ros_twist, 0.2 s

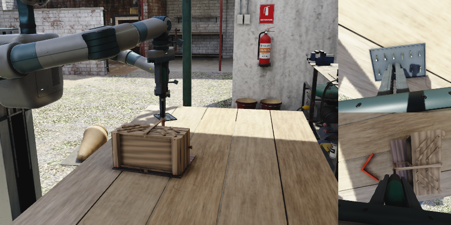R 606 60 1043, 0 0 -100, -34 -94 0, 32. L 460 615 775, 0 0 -100, 59 -81 0, 7. Base. Camera 962 -1292 1329, -23 94 -26, 97 23 -2

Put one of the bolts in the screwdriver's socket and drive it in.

right_twist: {linear: {x: 0.002, y: 0.001, z: -0.001}, angular: {x: 0.00, y: 0.00, z: 0.00}}
right_gripper: {position: 0.023}
left_twist: {linear: {x: 0.000, y: 0.001, z: -0.003}, angular: {x: 0.00, y: 0.00, z: 0.00}}
left_gripper: {position: 0.009}
cmd_vel: {linear: {x: 0.000, y: 0.000}, angular: {z: 0.00}}
